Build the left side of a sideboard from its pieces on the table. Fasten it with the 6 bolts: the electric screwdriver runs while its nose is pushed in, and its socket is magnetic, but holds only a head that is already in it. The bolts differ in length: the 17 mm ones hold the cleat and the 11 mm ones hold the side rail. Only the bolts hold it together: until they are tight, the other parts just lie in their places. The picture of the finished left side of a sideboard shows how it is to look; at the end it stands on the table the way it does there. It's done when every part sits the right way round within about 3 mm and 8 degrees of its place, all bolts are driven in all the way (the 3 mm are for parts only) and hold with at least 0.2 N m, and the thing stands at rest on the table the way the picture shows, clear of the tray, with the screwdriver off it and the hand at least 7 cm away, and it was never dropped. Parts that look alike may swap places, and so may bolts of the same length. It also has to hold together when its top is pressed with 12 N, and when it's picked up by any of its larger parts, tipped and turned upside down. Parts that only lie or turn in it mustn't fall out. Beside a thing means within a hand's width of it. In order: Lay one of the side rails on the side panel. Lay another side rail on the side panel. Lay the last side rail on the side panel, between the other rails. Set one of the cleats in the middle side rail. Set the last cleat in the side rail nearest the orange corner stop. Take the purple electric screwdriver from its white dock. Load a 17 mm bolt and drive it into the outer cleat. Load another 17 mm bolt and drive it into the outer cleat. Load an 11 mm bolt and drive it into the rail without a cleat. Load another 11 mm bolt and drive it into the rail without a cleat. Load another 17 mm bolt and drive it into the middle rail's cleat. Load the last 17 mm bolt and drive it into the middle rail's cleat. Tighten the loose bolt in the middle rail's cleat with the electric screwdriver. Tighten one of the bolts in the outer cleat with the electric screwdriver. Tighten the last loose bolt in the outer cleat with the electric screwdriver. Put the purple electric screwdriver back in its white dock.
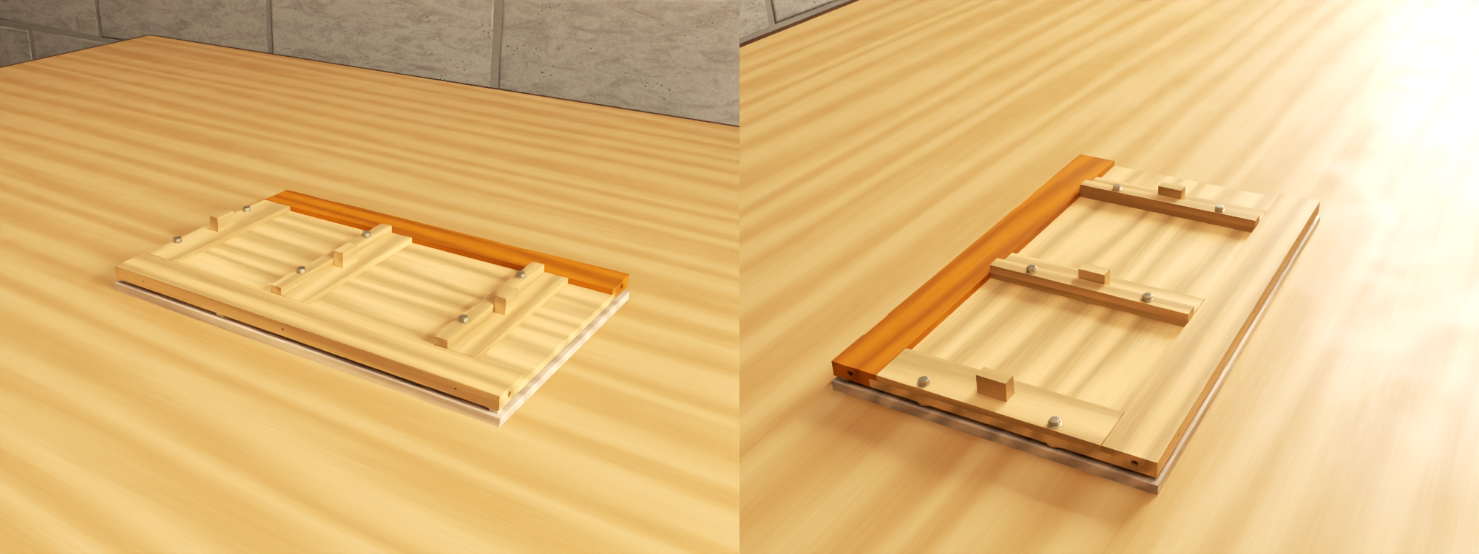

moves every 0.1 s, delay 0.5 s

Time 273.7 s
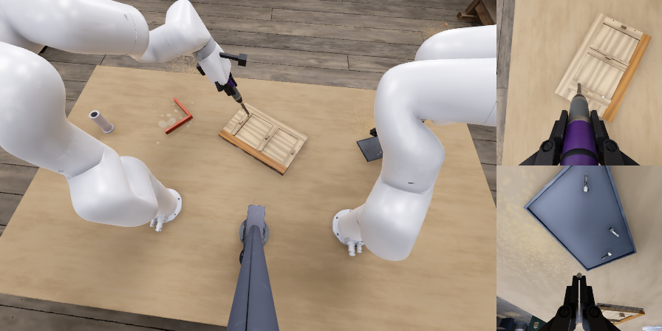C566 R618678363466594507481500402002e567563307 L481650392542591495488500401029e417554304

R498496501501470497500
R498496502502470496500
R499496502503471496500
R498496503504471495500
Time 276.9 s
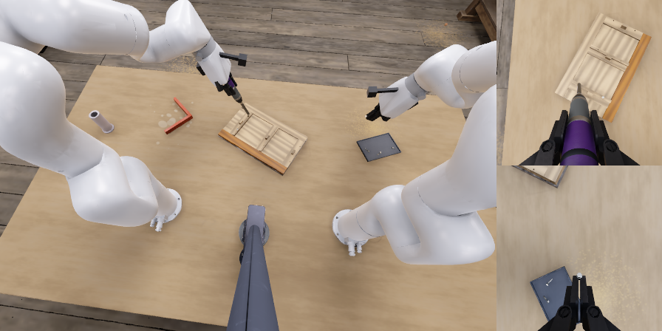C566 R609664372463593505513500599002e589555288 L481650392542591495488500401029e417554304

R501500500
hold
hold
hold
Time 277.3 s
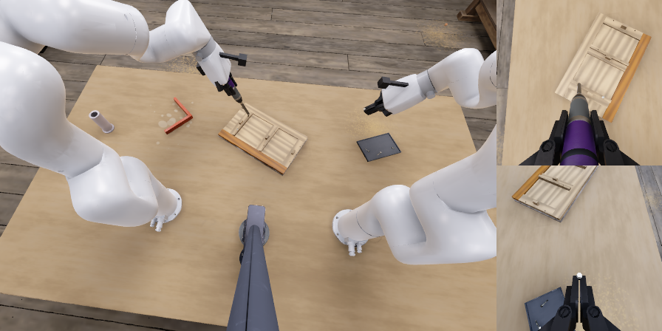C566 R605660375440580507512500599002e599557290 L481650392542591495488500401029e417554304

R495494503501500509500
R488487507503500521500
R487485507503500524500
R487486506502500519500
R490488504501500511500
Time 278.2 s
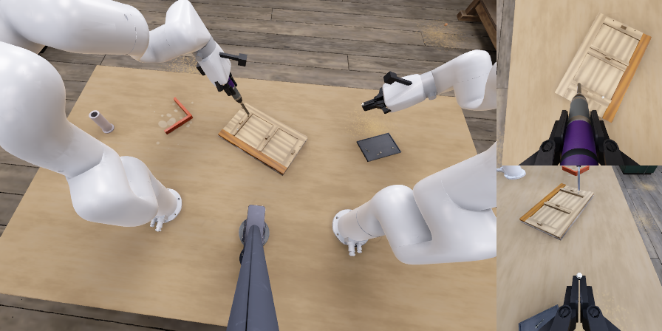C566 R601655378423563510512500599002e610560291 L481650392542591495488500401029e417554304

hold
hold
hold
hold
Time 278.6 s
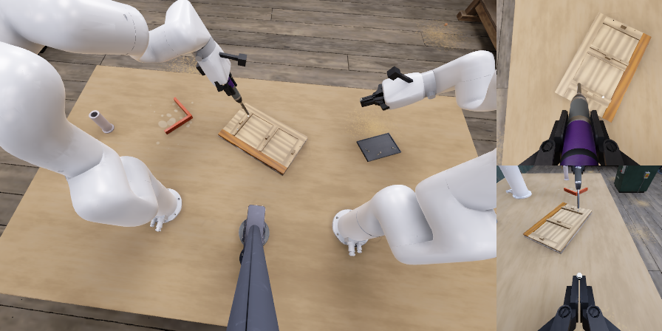C566 R599653378419557510512500599002e610560291 L481650392542591495488500401029e417554304

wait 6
L500498500
L501491500
L502481500
L511473499500500499500
L521470498
L533471496499500497500
L538474496499500494500
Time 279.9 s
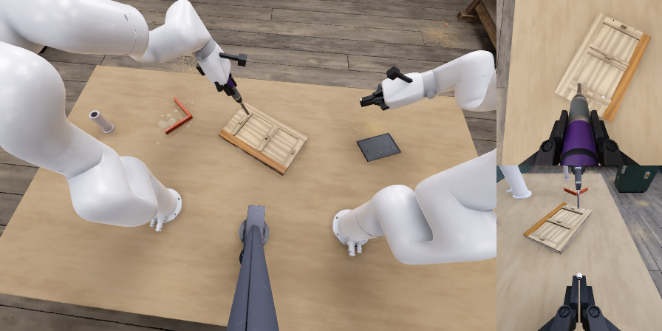C566 R599653378419557510512500599002e610560291 L481650392542591495488500401029e417554304

L541480495499500492500
L544480495500500492500
L543483496499500493500
L544484495499500492500
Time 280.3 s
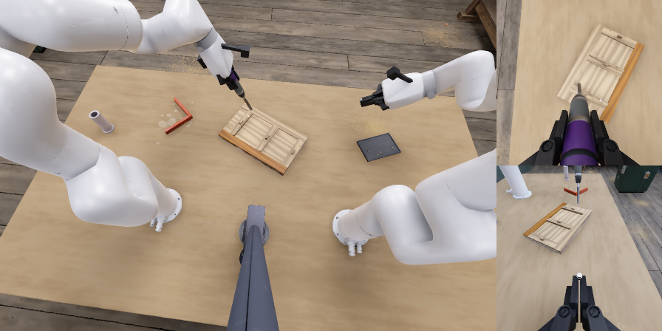C566 R599653378419557510512500599002e610560291 L487639391543590495488500401029e415554303

L545484495499500492500
L543484496500500492500
L544484495500500493500
L543484495499500493500
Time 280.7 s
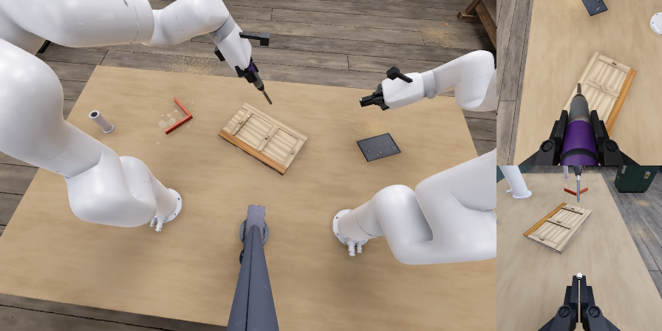C566 R599653378419558510512500599002e610560291 L506630389553585494488500401029e420554304

L543483495499500492500
L541484495499500492500
L541485496500500493500
L542487496500500495500
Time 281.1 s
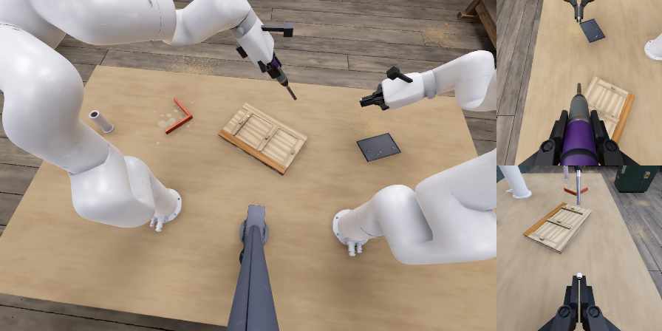C566 R599653378419558510512500599002e610560291 L525624387561579493488500401029e427555306

L540492495
L539496495
L531502496
L522507498
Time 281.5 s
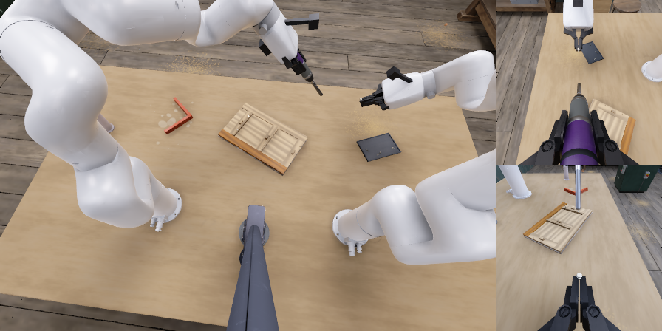C566 R599653378419558510512500599002e610560291 L540618385568573491488500401029e435556308

L513507500e512505500
L508506499
L505503499
hold
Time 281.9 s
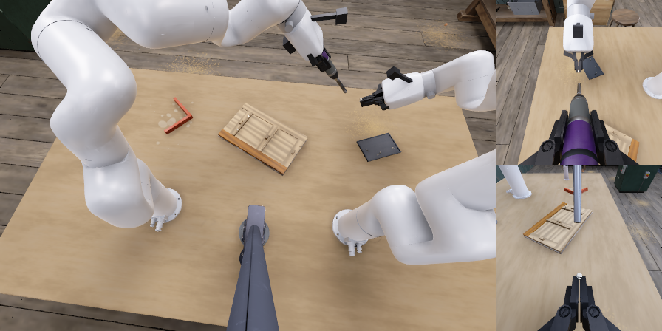C566 R599653378419558510512500599002e610560291 L557615383570571491487500401029e445559310

hold
hold
hold
hold
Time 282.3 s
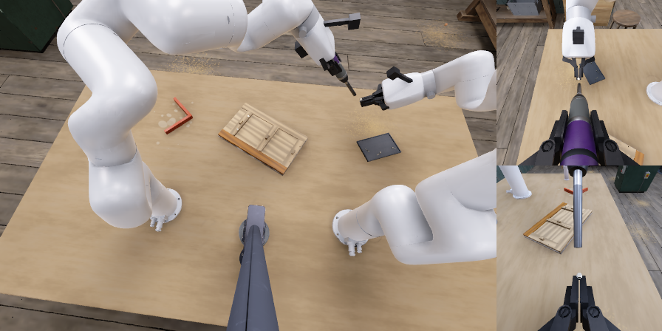C566 R599653378419557510512500599002e610560291 L562618382570571491487500401029e449561310

hold
hold
hold
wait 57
L502501500
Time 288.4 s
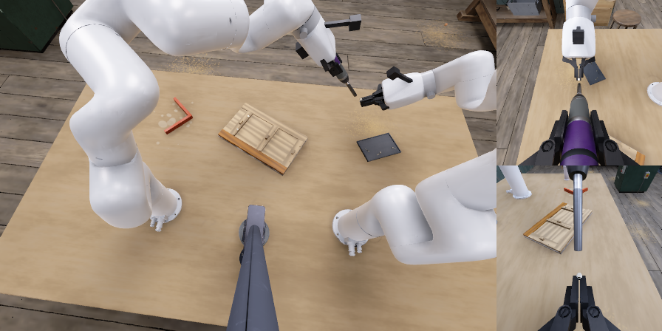C566 R599653378419557510512500599002e610560291 L562618382570571491488500401029e449561311

L506504500
L510507500
L511507499
L509506500
L507504499
L505503500
L503503499
L502503499
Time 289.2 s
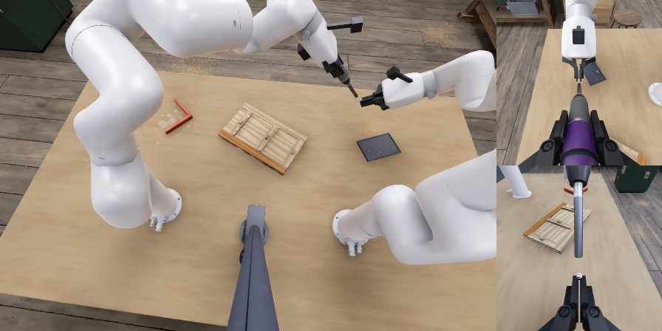C566 R599653378419558510512500599002e610560291 L565621382570571491488500401029e451562311

R500499500 L502503499
L502503499
L502503498
L502502498
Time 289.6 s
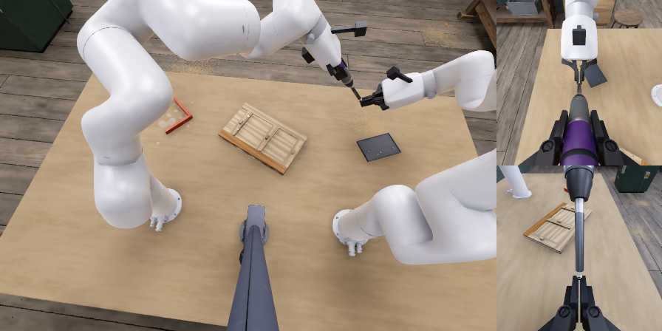C566 R599653378419558510512500599002e610560291 L568623382570571491488500401029e453563312

L503501498
R498498500500499499500 L503501498
R499497500500499494500 L503501498
R499496500499500488500 L503501498
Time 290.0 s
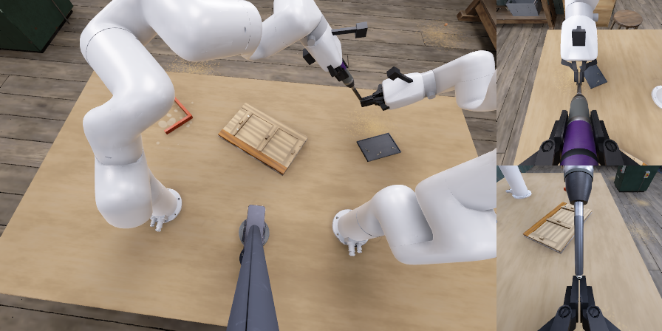C566 R599653378419558510512500599002e610560291 L568623382571570491488500401029e453563312

R499496500498500485500
R499497500498500485500
R499496500498499485500
R498496500498499486500
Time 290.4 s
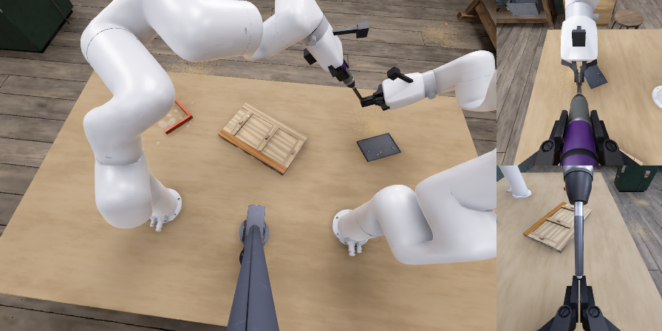C566 R599653378420559510512500599002e608559290 L569623382570571492488500401029e454564312

R498496501498499485500
R498497501498500485500 L502501499
R498496501499500485500
R498496500499500485500e472500493
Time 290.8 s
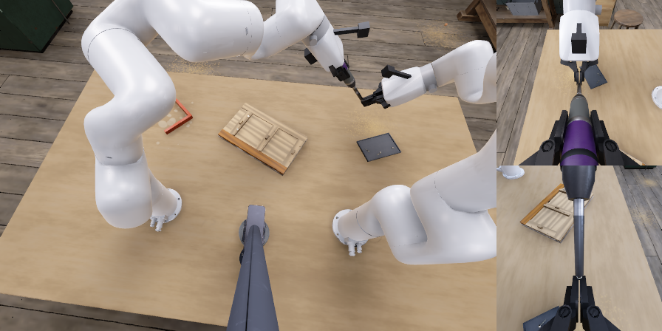C566 R600652378434574508512500599002e596556289 L569623382570571491488500401029e454564312

R498496500498500485500
R498496501498500487500
R498497501499499492500
hold
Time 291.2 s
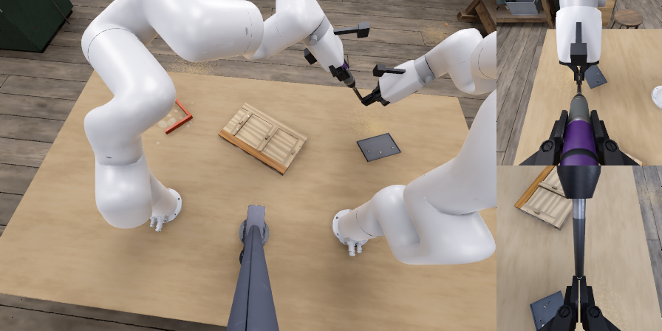C566 R600651378453588506512500599002e583555287 L569623382570571491488500401029e454564312

hold
hold
hold
hold
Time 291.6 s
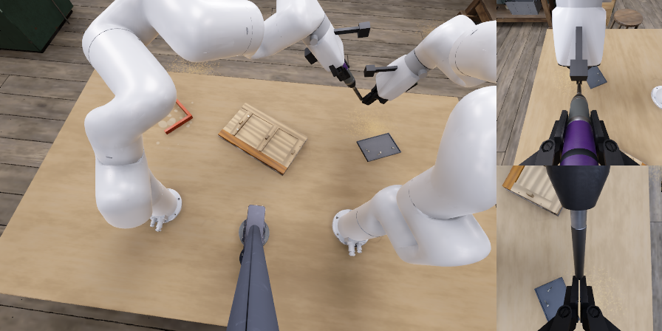C566 R600650378468595504512500599002e575555285 L569622382570571491488500401029e454564312

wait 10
L502502497
L502503496
hold
L503503497
L503503497
L504504497
hold
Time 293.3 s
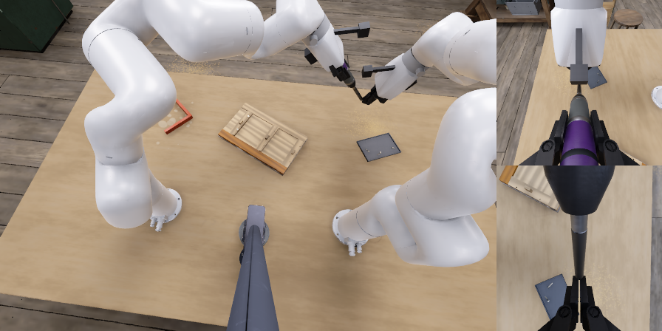C566 R600650378470595504512500599002e575555285 L569623382570571492488500401029e454564312

R497498501 L504504496
L504504496
hold
L503503497
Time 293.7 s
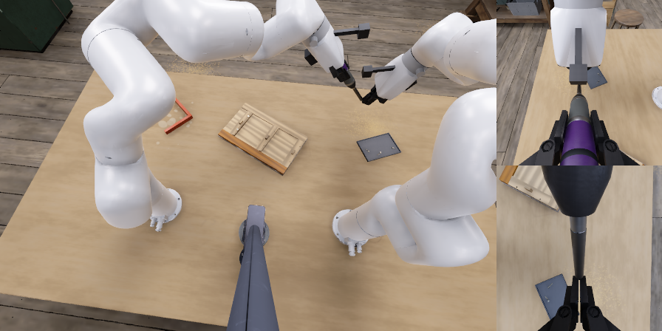C566 R600650378470595503512500599002e575555285 L569623381570571492488500401029e454564312

L504503497
hold
L503502497
L501500498500500499500
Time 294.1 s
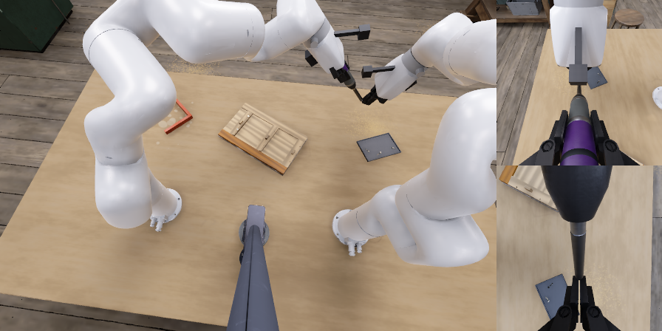C566 R600650378470595504512500599002e575555285 L570623381570571492488500401029e454564312

L501497499
L500495500
L500494501
R500500500500500500500 L500500500500500500500
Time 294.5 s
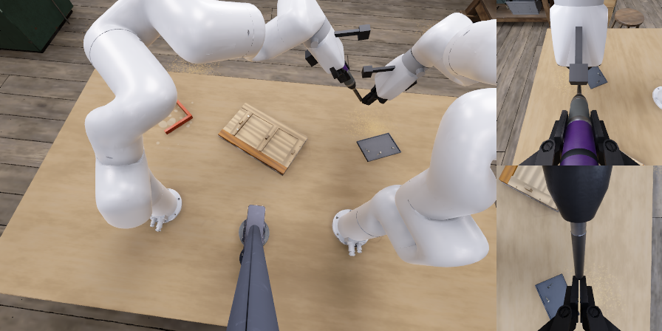C566 R600650378470595504512500599000e575555285 L570624381569572492488500401029e454564312

hold
hold
hold
hold
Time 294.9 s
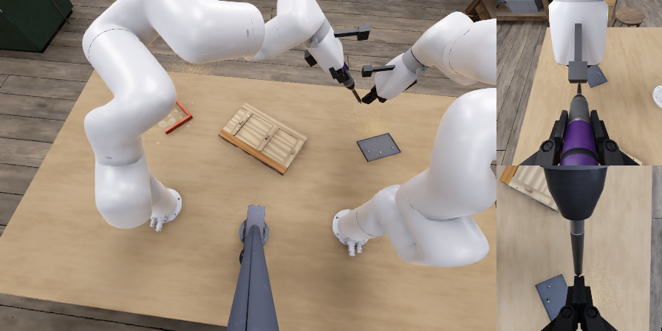C566 R600649378470595504512500599000e575555285 L569623381570571492488500401029e454564312

hold
hold
hold
hold
hold
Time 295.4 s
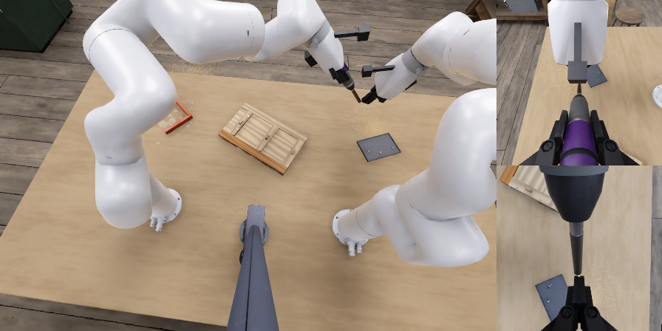C566 R600650378470595504512500599000e575555285 L569624381569572492488500401029e454564312

hold
hold
hold
hold
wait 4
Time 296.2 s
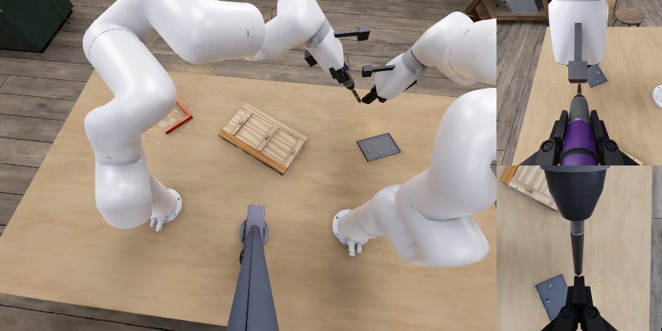C566 R600650378470595504512500599000e575555285 L569624381569572492488500401029e454564312

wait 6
R500500500500500500514
R500500500500500500511
hold
hold
hold
R502495500 L496495500
R504488499 L490489501
R497486495500499502500 L481487495500500501500
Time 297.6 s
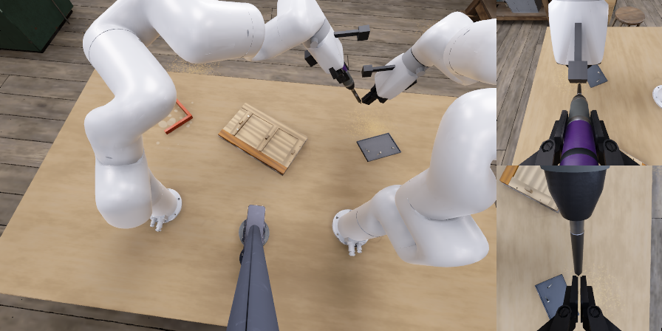C566 R600650378470595504512500599012e575555285 L569624381569572492488500401029e454564312

R482493486500498505500 L473492483500500505500
R469506480501495508500 L472501472501500510500
R464517480501494511495 L476505470502500514500
R464525480500493513500e501499495 L477511469502501517500
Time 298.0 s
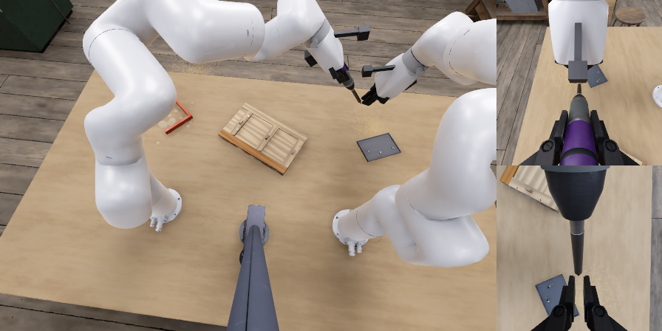C566 R600648378470595503512500599011e574555284 L568623381569572492488500401029e453563311

R462527481500493513500 L478513467502501518500
R463528481500493514500 L479514467502500519500
R462528480500493514500 L480515468502500519500
R464528481500493513500 L480515470502500519500
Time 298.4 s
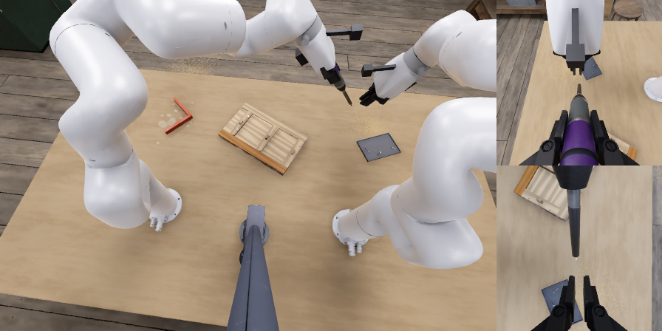C566 R592647372462593503507500600011e567556281 L558621374562578493489500401029e443558307

R462528482499493513500 L481515469502501519500
R467525486499494512500 L481514469502501519500
R473520489499496509500 L482514468502500518500
R479516492500497505500 L483516468501500515500
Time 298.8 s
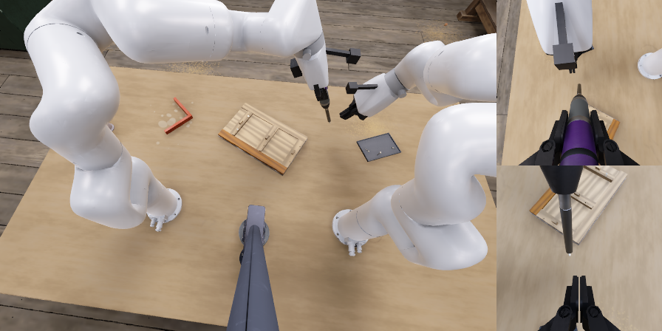C566 R577658364445584498497500600002e570555281 L549627361540591496489501401029e437556304

R484511496 L485518472501500510500
R488509498500500501500 L487519480
R492506500 L493516487
R496504500 L497512494
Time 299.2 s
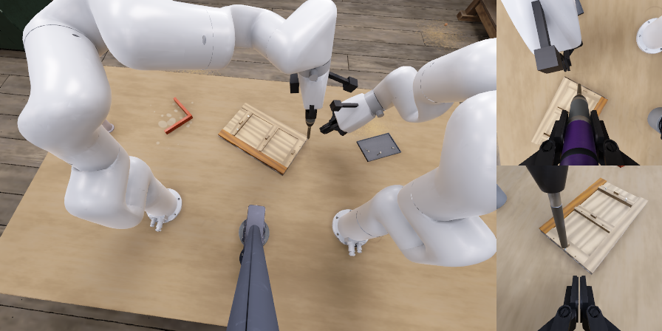C566 R562669358432573491487500599002e581555287 L541633349515599499488501401029e437556302

L499508498
L500505499
hold
hold
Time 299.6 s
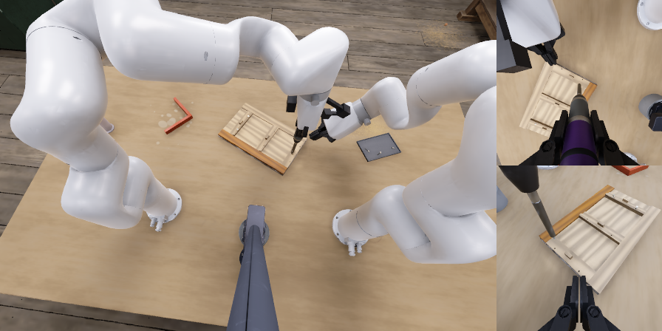C566 R556674356429570490486500599002e585555289 L535641339503600500488501401029e435556301

hold
hold
hold
hold
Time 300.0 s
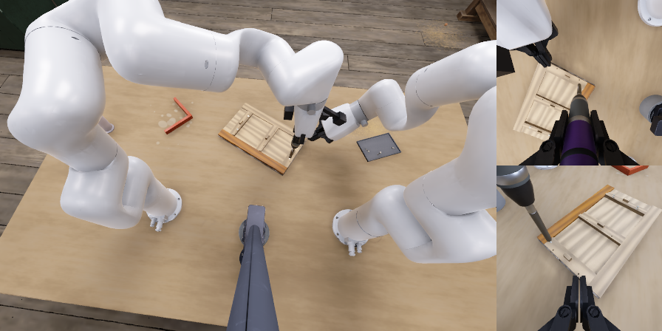C566 R555675356430570490486500599002e585555289 L535644338504600500488500401029e436556301

hold
hold
hold
hold
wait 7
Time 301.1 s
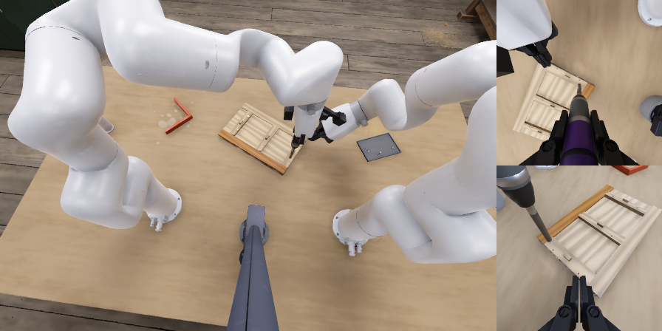C566 R555675356430570490486500599002e585555289 L535644338504600500488500401029e436556301

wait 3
R496502500 L501501500
R489507499 L503505500
R481512498 L504508500
R478516497e515503513 L503508500
R479517498 L502505500
R485516498 L501504500
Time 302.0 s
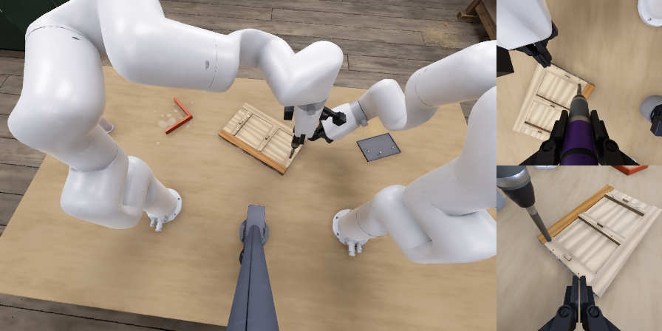C566 R555675356430570490486500599002e585555289 L535644338504600500488500401029e436556301

R492512500 L500503500
R496509499 L500503500
R500506500
R501505500 L501501500
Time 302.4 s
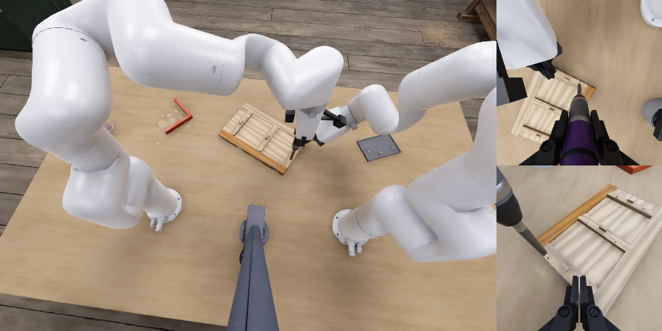C566 R546682355429570490486500599002e592556294 L536647338504600500488500401029e438556301

hold
R500502500 L499501500
hold
R500502499
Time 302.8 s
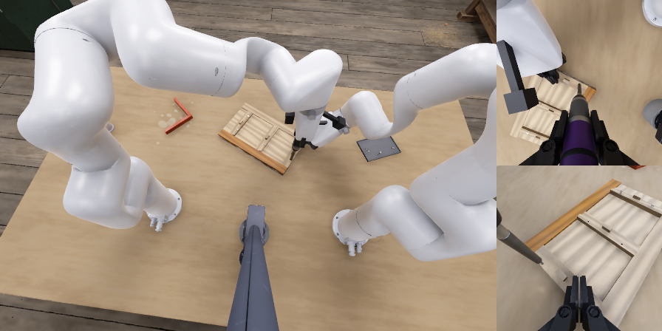C566 R545685355430570490486500599002e597558298 L536649338504600500488500401029e439556301

hold
R500501499 L500500500
hold
R500501499500500500497 L499501500
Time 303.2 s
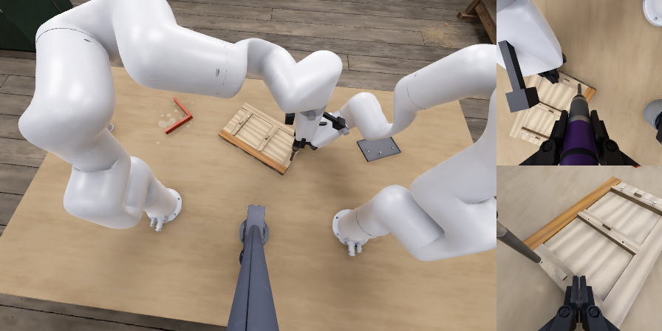C566 R545686355430570490486500599002e598559299 L536649338504600500488500401029e439556301

R500501499500500500506 L499502500
L500502500
hold
L500501500
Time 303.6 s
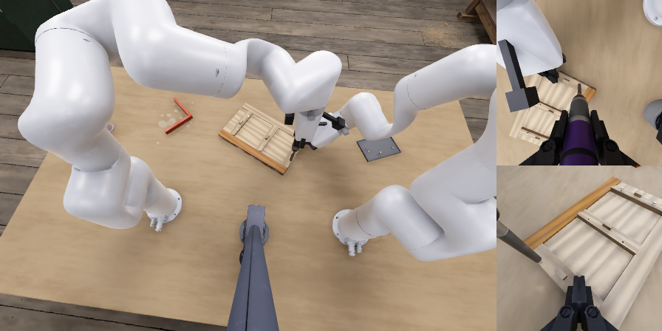C566 R545686355430570490486500599000e598559299 L536649338504600500488500401029e439556301

hold
R500501500500500500497
hold
hold
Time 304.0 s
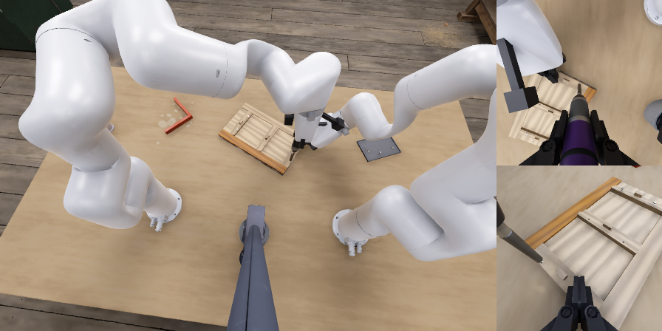C566 R545686355430570490486500599000e598559299 L536650338503600500488500401029e439556301

hold
hold
hold
hold
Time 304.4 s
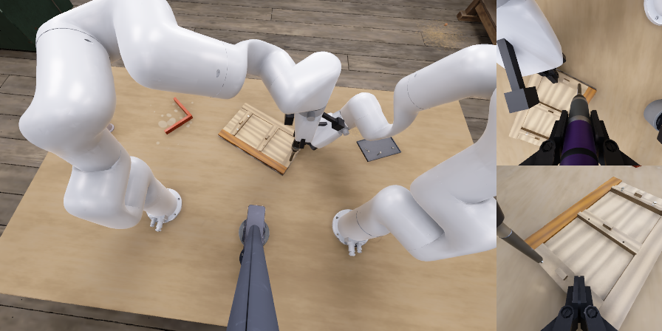C566 R545686355430570490486500599000e598559299 L536650338504600500488500401029e439556301

hold
hold
hold
hold
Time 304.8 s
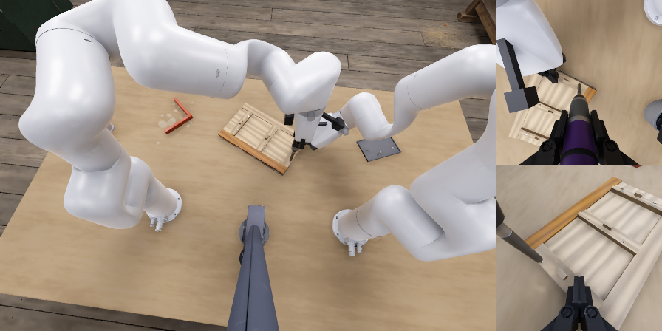C566 R545686355430570490486500599000e598559299 L536650338504600500488500401029e439556301

hold
L500501500
L500499500
L500498500
L500497500
hold
L501497501
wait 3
L500500500
hold
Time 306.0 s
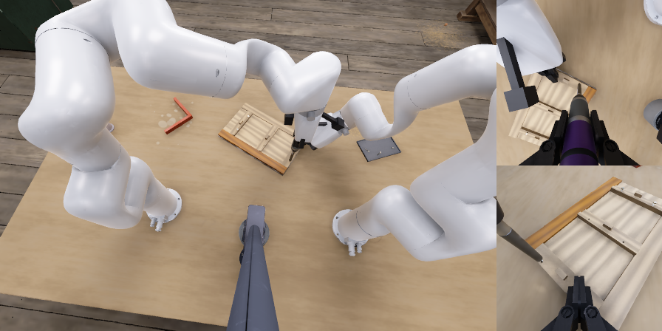C566 R545686355430570490486500599000e598559299 L536649338503600500488500401029e439556301

hold
L500500500
L500501500
hold
L500501500
hold
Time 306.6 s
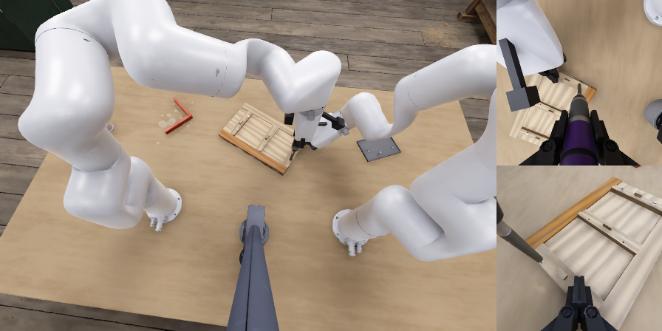C566 R545686355430570490486500599000e598559299 L536649338504600500488500401029e439556301

hold
L500501500
hold
hold
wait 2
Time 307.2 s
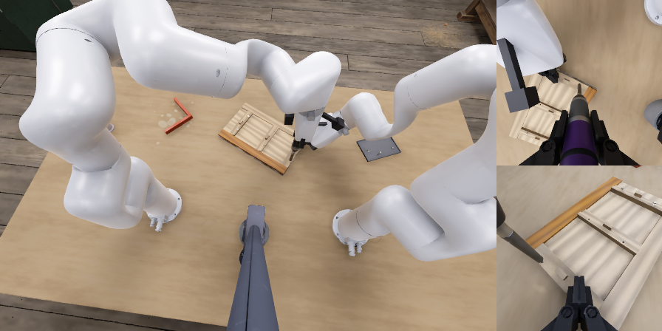C566 R545686355430570490486500599000e598559299 L536650338503600500488500401029e439556301

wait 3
L500499500
L500497500
L500496500
hold
L501497500
hold
L500500499
hold
L500500500
hold
